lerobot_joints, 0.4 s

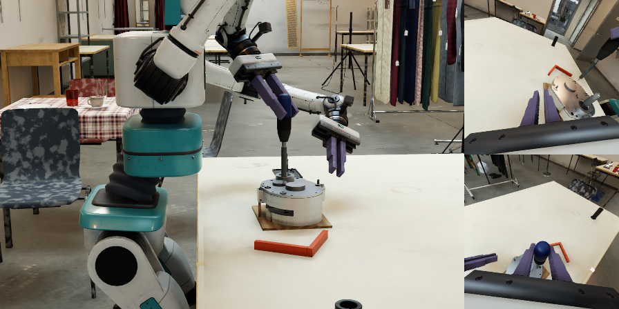R joints 143 2 -107 124 -69 95 153, 339 -113 279, 49 -52 -70, -73 -68 0, 34. L joints 68 38 -81 80 -47 58 -49, 487 11 107, -14 -85 -50, -89 -12 45, 13. Torso joints 312. Base. Camera 140 -1693 519, 4 98 -21, 100 -4 -1
{"right_j1.pos": 143.3, "right_j2.pos": 1.7, "right_j3.pos": -106.7, "right_j4.pos": 124.3, "right_j5.pos": -68.5, "right_j6.pos": 94.7, "right_j7.pos": 152.9, "right_grip.pos": 27, "left_j1.pos": 68.2, "left_j2.pos": 37.8, "left_j3.pos": -81.5, "left_j4.pos": 79.8, "left_j5.pos": -46.7, "left_j6.pos": 58.0, "left_j7.pos": -48.9, "left_grip.pos": 10, "t1.pos": 312.4, "forward.pos": 0.0, "left.pos": 0.0, "turn_left.pos": 0.0}

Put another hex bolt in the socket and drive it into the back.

{"right_j1.pos": 143.9, "right_j2.pos": -0.8, "right_j3.pos": -103.6, "right_j4.pos": 127.6, "right_j5.pos": -66.1, "right_j6.pos": 93.6, "right_j7.pos": 157.5, "right_grip.pos": 19, "left_j1.pos": 73.6, "left_j2.pos": 45.5, "left_j3.pos": -86.7, "left_j4.pos": 86.8, "left_j5.pos": -50.2, "left_j6.pos": 59.3, "left_j7.pos": -31.1, "left_grip.pos": 12, "t1.pos": 312.7, "forward.pos": 0.1, "left.pos": 0.0, "turn_left.pos": 0.0}
